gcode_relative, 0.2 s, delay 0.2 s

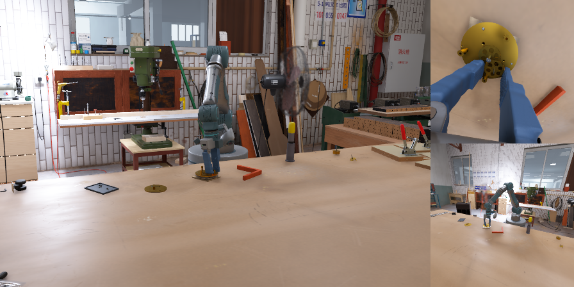R 487 -233 35, 7 11 -99, -52 85 6, 35. Base. Camera 2068 -943 534, -89 40 -22, 41 91 1

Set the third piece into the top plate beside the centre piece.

G91 G1 X0.0 Y0.0 Z0.0 A0.0 B0.0 C0.0 S50.4
